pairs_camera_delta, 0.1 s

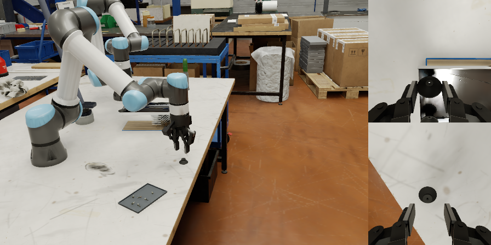R -10 96 1419, 5 92 39, -78 -20 59, 44. L -300 -136 1824, 5 93 37, 99 -1 -10, 37. Camera 703, -4 -92 -38

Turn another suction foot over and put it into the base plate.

R: position x=+3 y=+13 z=+2 rotation rx=-0.5 ry=+0.4 rz=+0.9 | L: position x=+0 y=+0 z=+0 grip=-5
